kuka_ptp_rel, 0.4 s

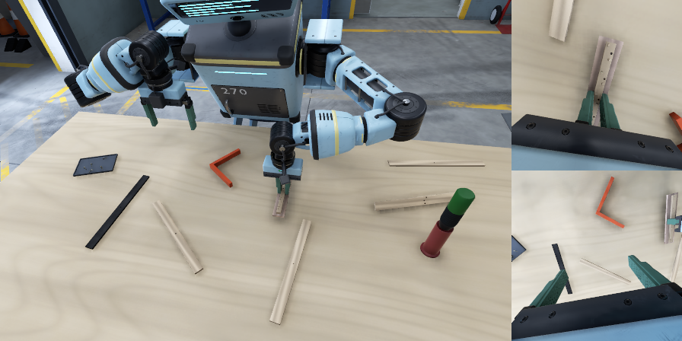R joints 122 33 -62 116 105 -115 87, 410 -136 280, 0 0 -100, 0 100 0, 110. L joints 114 46 -97 126 79 -83 81, 399 174 43, 1 0 -100, 0 -100 0, 13. Torso joints 357. Base. Camera 1026 286 767, -68 -21 -70, -23 97 -7

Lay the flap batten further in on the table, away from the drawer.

L: PTP_REL {A1 -1.73, A2 -0.47, A3 -0.85, A4 -1.05, A5 -2.11, A6 1.10, A7 -0.17}
L: GRIP(0.0)
